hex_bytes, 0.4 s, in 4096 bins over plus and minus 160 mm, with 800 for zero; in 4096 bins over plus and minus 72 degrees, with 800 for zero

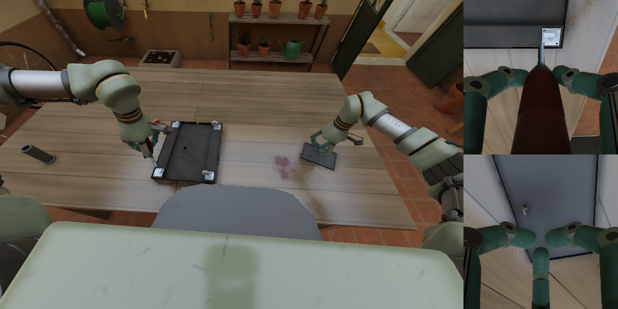R 397 575 395, -4 100 0, -92 -4 -39, 12, tips 0 -14 133, 12 7 133, -12 7 133. L -285 431 293, -16 99 -2, 44 6 -90, 25, tips 0 22 145, 15 -12 144, -18 -8 144. Base. Camera 1367, 0 85 53, 100 0 0

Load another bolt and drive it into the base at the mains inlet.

80975F853821809908EBB800800800800800800800800800800800800800800800EE1800800800800800800800800800800800800
